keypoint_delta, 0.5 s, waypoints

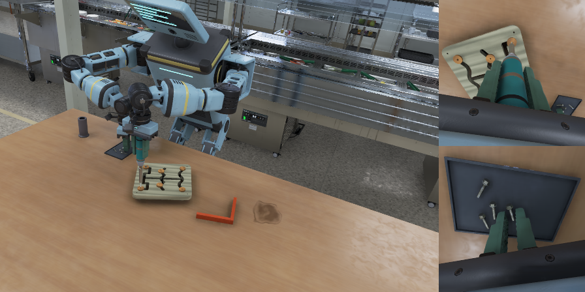R -331 823 1346, 0 100 0, 6 0 100, 13. L -205 640 1021, 0 100 -1, -91 0 42, 30. Base. Camera 838, 5 50 87, 99 -11 0

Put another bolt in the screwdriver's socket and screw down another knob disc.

R500500500 L499506501526499487474500511 B500500500
